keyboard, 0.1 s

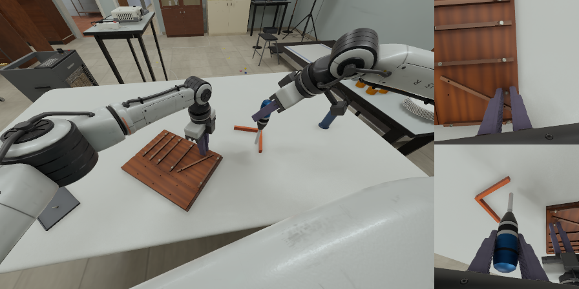R 148 311 393, -34 84 42, -78 0 -63, 37. L -53 463 357, 0 100 -1, 42 1 91, 14. Base. Head -20 50. Camera 498, 0 77 64, 100 0 0

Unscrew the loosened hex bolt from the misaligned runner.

R> x10 L> e12
